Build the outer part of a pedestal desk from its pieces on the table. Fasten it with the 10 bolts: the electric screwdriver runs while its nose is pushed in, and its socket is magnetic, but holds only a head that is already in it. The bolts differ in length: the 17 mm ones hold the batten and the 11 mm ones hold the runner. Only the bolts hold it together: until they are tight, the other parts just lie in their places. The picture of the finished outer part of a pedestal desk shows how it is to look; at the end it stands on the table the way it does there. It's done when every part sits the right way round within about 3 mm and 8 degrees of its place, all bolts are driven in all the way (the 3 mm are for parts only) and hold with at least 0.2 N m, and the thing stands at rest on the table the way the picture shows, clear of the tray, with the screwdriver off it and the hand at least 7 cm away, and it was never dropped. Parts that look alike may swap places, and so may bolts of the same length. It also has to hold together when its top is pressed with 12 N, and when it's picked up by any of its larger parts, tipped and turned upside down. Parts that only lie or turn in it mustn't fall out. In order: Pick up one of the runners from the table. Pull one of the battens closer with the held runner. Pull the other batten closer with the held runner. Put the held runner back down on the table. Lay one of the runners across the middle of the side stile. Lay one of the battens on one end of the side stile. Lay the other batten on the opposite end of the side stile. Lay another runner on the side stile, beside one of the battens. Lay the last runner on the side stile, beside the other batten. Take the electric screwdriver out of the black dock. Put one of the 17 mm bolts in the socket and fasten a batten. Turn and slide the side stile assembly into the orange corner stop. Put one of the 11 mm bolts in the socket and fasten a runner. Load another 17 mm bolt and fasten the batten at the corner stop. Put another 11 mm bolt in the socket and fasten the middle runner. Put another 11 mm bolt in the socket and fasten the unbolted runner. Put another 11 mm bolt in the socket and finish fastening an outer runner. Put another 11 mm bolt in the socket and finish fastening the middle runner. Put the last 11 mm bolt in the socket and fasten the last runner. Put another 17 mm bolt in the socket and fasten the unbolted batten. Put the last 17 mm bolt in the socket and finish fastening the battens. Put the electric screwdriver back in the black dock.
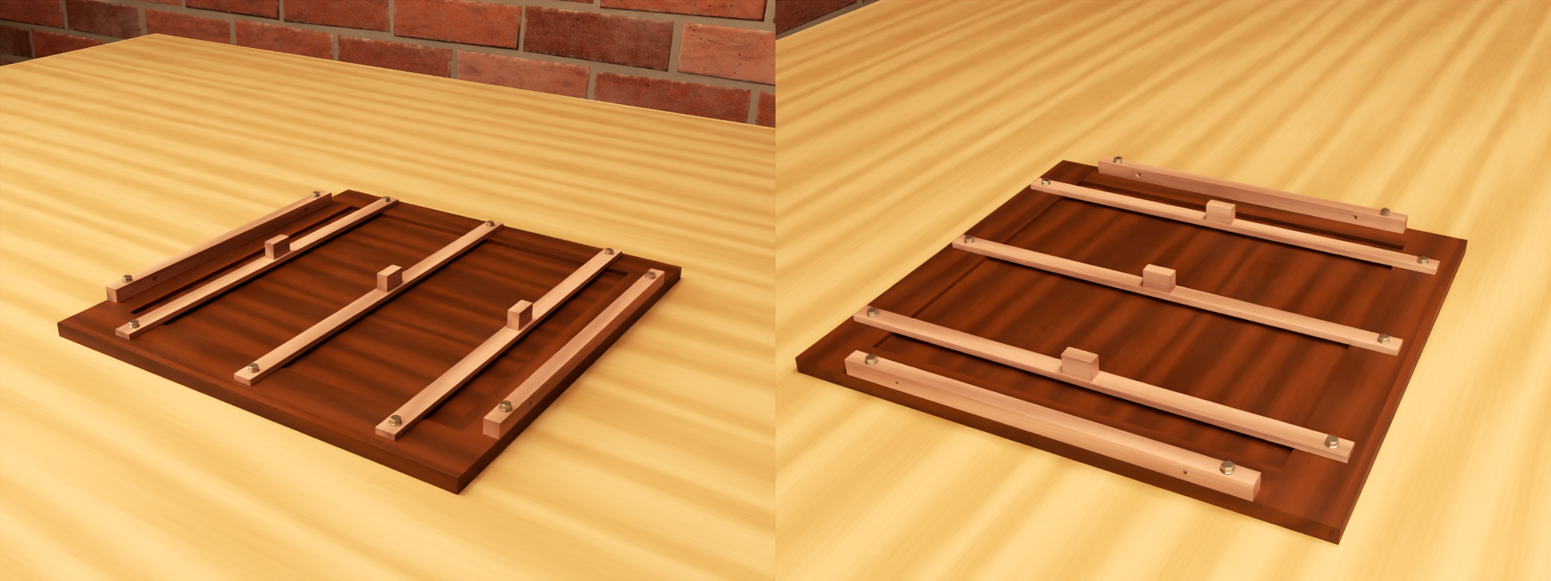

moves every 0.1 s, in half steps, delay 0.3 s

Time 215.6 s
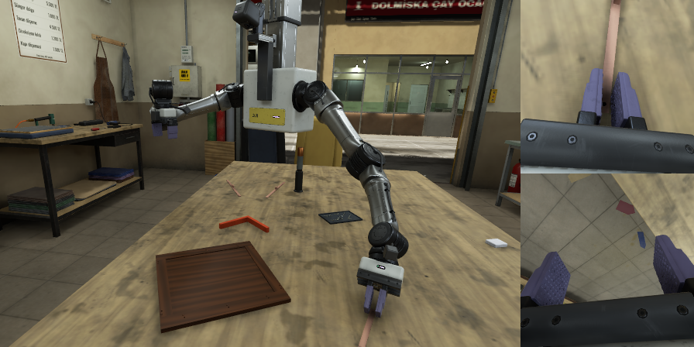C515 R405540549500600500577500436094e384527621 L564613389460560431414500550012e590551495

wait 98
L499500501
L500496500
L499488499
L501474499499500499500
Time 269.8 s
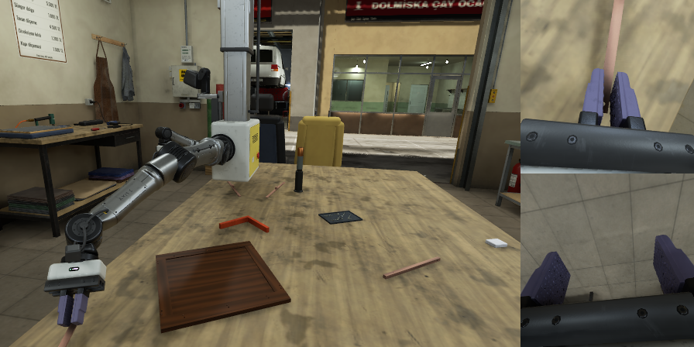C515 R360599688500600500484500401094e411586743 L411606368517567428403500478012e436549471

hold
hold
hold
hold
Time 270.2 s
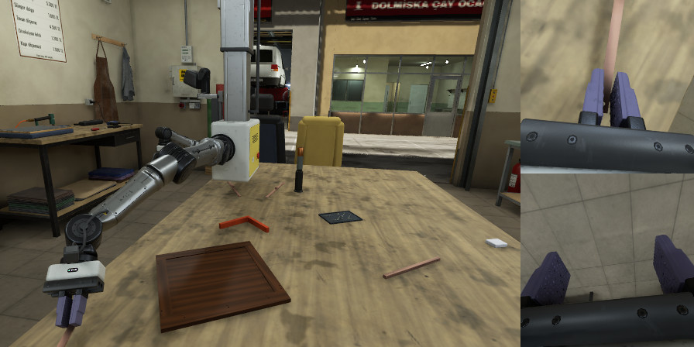C515 R360599688500600500484500401094e411586743 L411606368516567428402500478012e436549471

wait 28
L500502500
L500506500
L500510500
L499518501
L500526503
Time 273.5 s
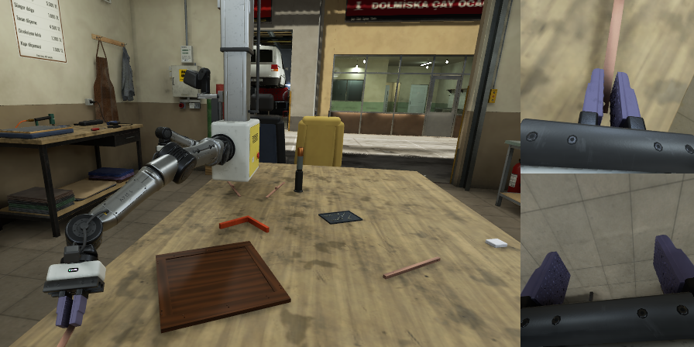C515 R360599688500600500484500401094e411586743 L411606368516567428402500478012e436549471

L504528504503496500500
L510524504503492500500
L512514505501488501500
L516506506501486501500
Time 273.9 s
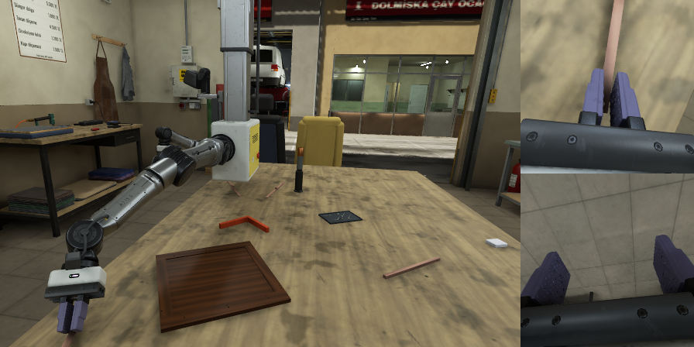C515 R360599688500600500484500401094e411586743 L411611368517567428403500477012e436552471

L517502507503484500500
L519500509503482500500
L518500510503482500500
L519500512501482501500
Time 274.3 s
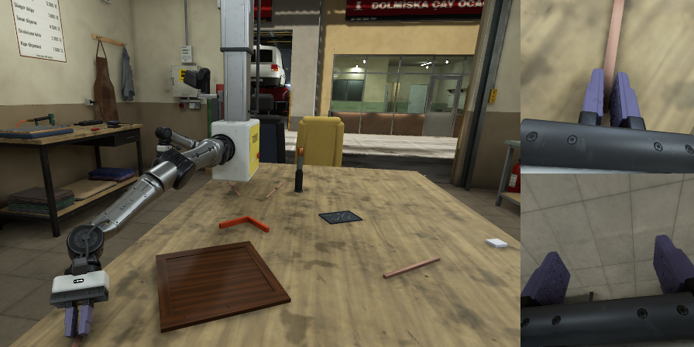C515 R360599688500600500484500401094e411586743 L414613370523569431405500468012e435554471

L518500510501482501500
L518500510500482500500
L518500510500482500500
L518500510501482499500
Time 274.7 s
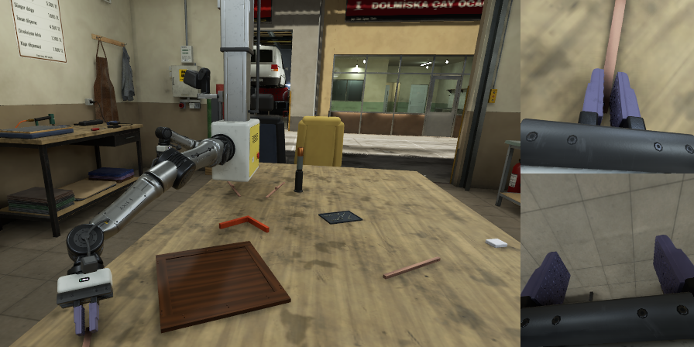C515 R360599688500600500484500401094e411586743 L418613372532570436410500456012e435553471

L516500512503482500500
L515500513501482501500
L515498513500482500500
L515498513500482500500
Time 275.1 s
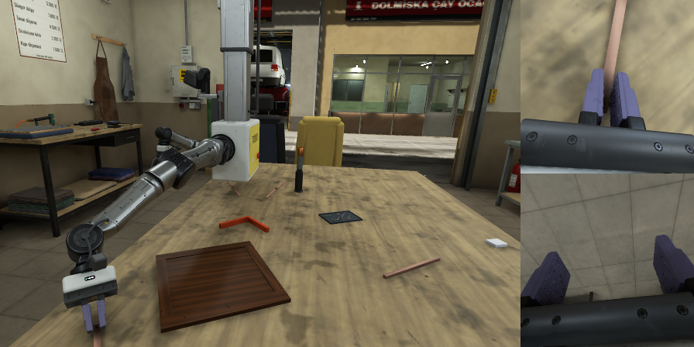C515 R360599688500600500484500401094e411586743 L422613374540570441417501445012e435554471

L515500513501480501500
L515500513501480501500
L515500516500482500500
L515500516500482500500
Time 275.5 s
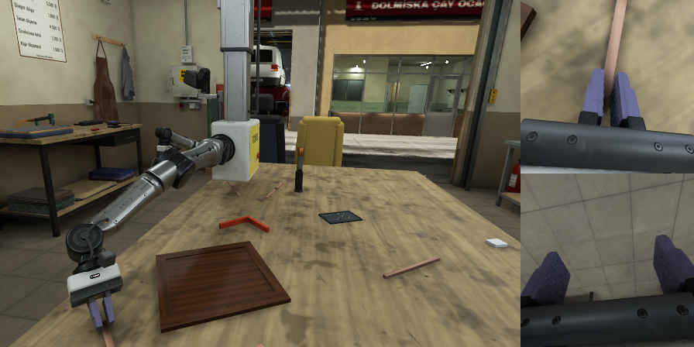C515 R360599688500600500484500401094e411586743 L425612377546571447424500435012e435553471

L515500516500482500500
L512500516501482501500
L511500518501482501500
L509500516501482501500
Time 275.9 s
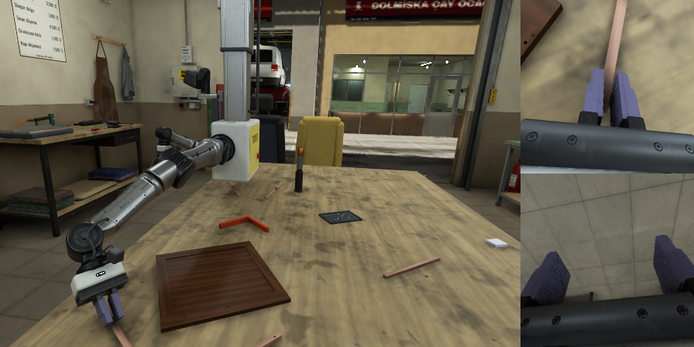C515 R360599688500600500484500401094e411586743 L428613380553571453434500425012e435553471

L508498512501484499500
L506496508501488499500
L504488504500492500500
L503478500
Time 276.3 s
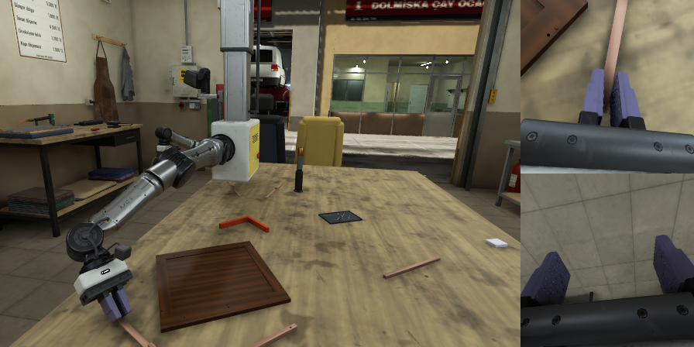C515 R360599688500600500484500401094e411586743 L430612383558571460443500418012e435553471

L504468501500498500500
L504466504
L503470505
L502482504
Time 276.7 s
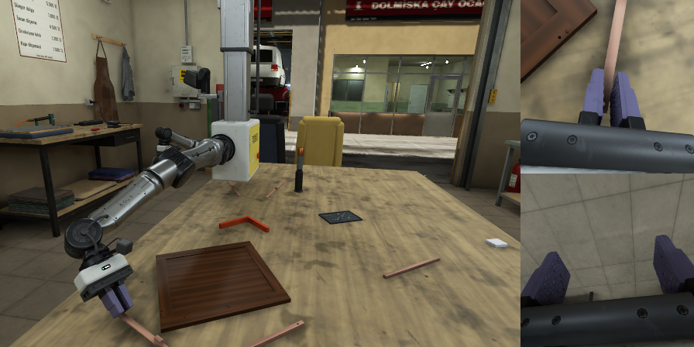C515 R360599688500600500484500401094e411586743 L430609384559572463446500416012e435551471

hold
L500498500
hold
hold
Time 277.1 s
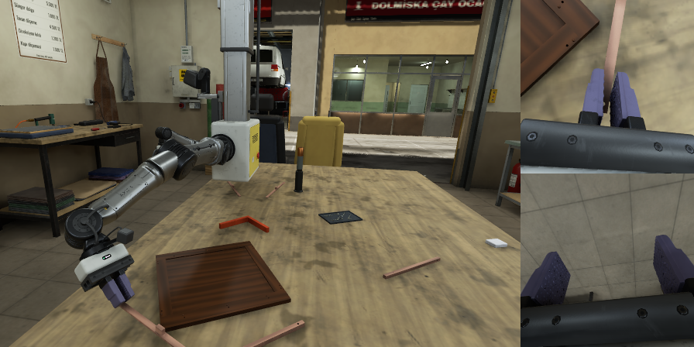C515 R360599688500600500484500401094e411586743 L431604384559571463446500416012e437546471

hold
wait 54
L500494500
L499486499500502500500e496484502
L500470497500504500500
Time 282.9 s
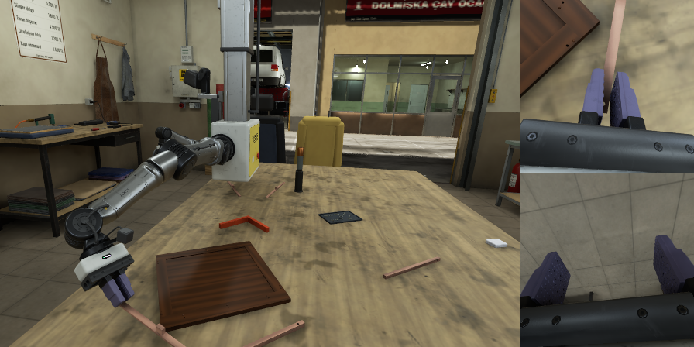C515 R360599688500600500484500401094e411586743 L431604384559572463447500415012e436546471

L503454497500506500500
L510436495500508500500
L518418492500510500500
L522406490500514500500
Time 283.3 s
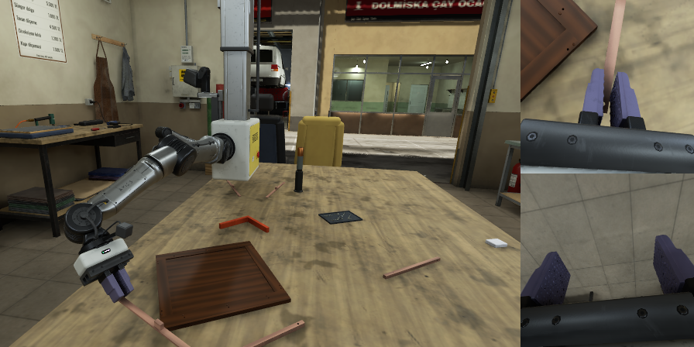C515 R360599688500600500484500401094e411586743 L431599384558572461444500417012e437541472

L523398489500516500500
L526398488499520499500
L530402487499522499500e532442521
L537408485499524499500
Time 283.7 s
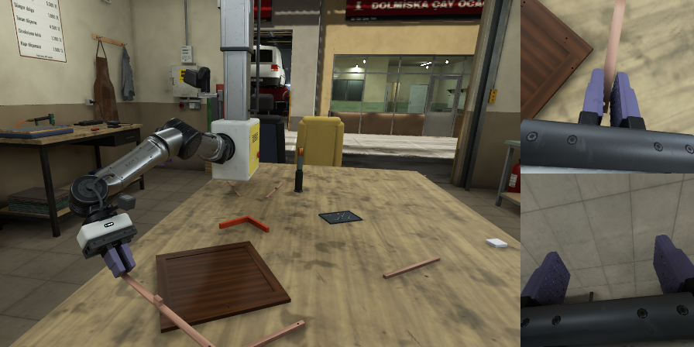C515 R360599688500600500484500401094e411586743 L435580382554571456437500423012e442527474

L540414485500528500500
L546432482500534500500
L553456480499538499500
L555490480499540499500
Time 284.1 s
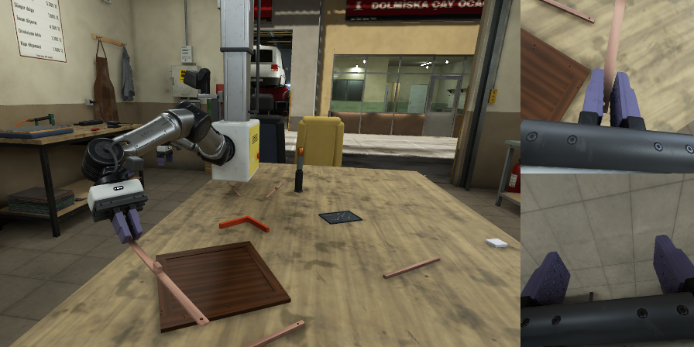C515 R360599688500600500484500401094e411586743 L442561379546571447424500435012e450516479

L555518480499540499500e570498509
L551548478499536499500
L547568480497532500500
L540584485499528501500
